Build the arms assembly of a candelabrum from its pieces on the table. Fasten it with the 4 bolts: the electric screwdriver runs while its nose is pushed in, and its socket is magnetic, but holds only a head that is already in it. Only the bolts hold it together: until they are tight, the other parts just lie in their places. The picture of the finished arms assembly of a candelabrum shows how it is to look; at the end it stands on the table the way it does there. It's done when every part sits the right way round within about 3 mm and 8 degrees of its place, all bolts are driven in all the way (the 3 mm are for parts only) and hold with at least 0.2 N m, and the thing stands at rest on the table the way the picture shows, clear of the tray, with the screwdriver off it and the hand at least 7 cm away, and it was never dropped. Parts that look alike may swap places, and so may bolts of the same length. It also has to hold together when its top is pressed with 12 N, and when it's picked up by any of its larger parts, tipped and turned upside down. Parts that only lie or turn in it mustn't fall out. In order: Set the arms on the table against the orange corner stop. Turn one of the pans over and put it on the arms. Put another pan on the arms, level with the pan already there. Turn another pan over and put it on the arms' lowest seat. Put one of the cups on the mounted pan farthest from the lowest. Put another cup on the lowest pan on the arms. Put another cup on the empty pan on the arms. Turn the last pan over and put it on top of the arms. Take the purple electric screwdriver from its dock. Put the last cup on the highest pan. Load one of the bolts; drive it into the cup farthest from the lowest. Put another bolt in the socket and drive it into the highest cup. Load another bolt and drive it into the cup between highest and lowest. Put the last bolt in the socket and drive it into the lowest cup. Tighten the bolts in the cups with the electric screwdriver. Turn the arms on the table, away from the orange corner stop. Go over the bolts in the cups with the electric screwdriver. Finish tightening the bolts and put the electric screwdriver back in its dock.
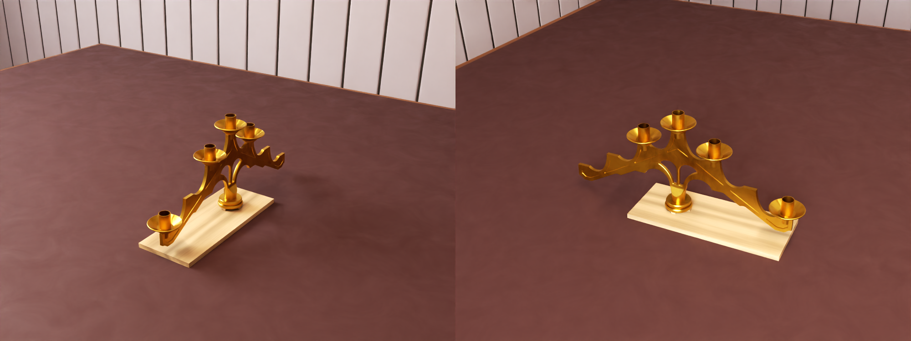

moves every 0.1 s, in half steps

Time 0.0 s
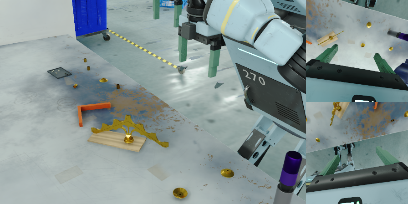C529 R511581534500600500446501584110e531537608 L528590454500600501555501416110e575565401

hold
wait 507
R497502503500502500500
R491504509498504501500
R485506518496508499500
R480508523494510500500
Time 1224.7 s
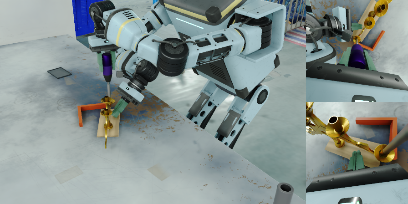C529 R462670526441570459444501583000e459639618 L456630542502600499408501461036e515601502

hold
hold
hold
hold
hold
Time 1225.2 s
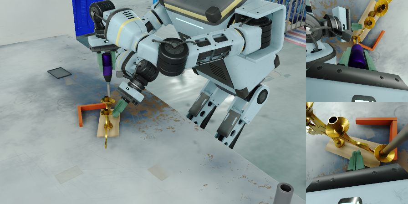C529 R462670526441570459444501583000e459639618 L456630542502600499408501461036e515601502

hold
hold
hold
hold
hold
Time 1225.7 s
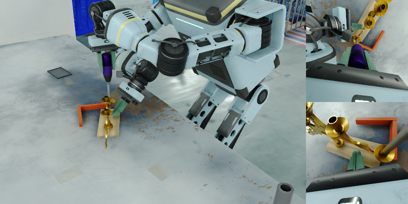C529 R462670526441570459444501583000e459639618 L456630542502600499408501461036e515601502

hold
hold
hold
hold
hold
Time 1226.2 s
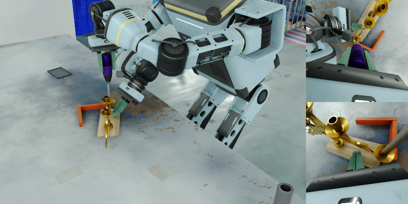C529 R462670526441570459444501583000e459639618 L456630542502600499408502461036e515601502

hold
hold
hold
hold
hold
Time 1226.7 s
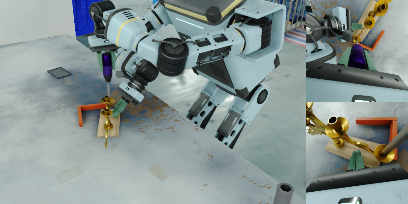C529 R462670526441570459444501583000e459639618 L457630542502600499408501461036e515601502

hold
hold
hold
hold
hold
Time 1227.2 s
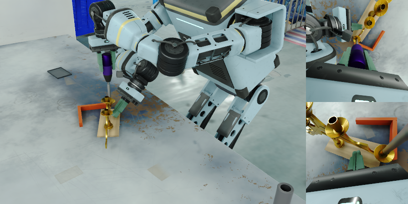C529 R462670526441570459444501583000e459639618 L457630542502600499408501461036e515601502

hold
hold
hold
hold
hold
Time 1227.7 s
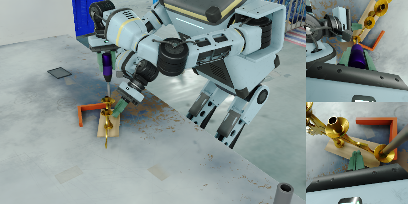C529 R462670526441570459444501583000e459639618 L457629542502600499408501461036e515601502

hold
hold
hold
hold
hold
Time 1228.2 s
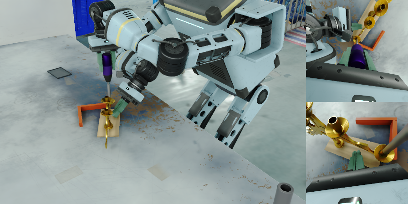C529 R462670526441570459444501583000e459639618 L457629542502600499408501461036e515601502

hold
hold
hold
hold
hold
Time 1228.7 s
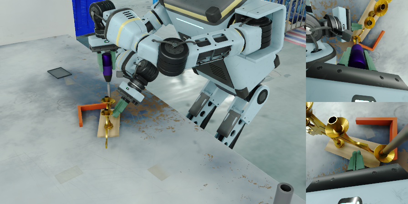C529 R462670526441570459444501583000e459639618 L457629542502600499408501461036e515601502

hold
hold
hold
hold
hold
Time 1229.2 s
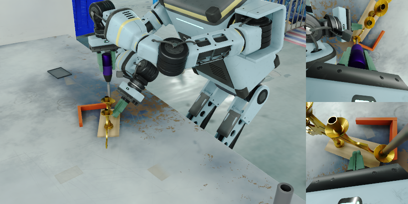C529 R462670526441570459444501583000e459639618 L456629542502600499408502461036e515601502

hold
L498500501
hold
R501514502
R501516502
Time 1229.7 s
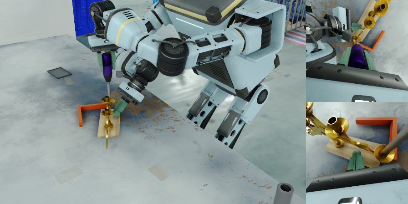C529 R462670526441570459444501583000e459639618 L456629542502600499408501461036e515601502

R501518502
L498496501
R501520502 L498482501e501480496
L497464503e498460494
Re503500501 L495458504e499452496
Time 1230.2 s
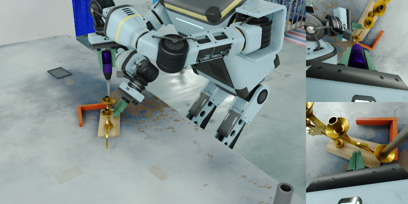C529 R462670526441569459444501583000e459640618 L456627542502600498408501461036e514596502

L495466504e499458498
L494478500
hold
hold
hold
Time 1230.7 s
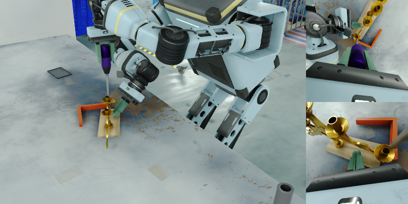C529 R462670526441569459444501583000e459639618 L456621543502600499408501461036e514591502

L499500498
hold
hold
hold
hold
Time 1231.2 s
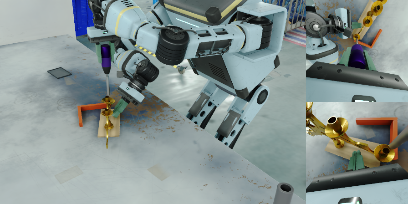C529 R462670526441569459444501583000e459639618 L456621543502600499408501461036e514591502

hold
hold
hold
hold
hold
